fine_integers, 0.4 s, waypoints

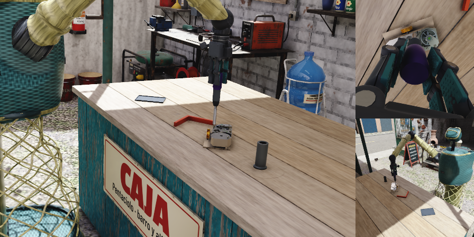R 750 -367 249, 0 0 -100, 89 46 0, 35. Base. Camera -15 -1999 643, 33 89 -30, 94 -33 6
74991,-36674,24899,16315,26774,-19,3478,0,0,0

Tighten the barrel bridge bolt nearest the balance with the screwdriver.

75048,-36614,24707,16375,26869,31,2493,-2,1,-3
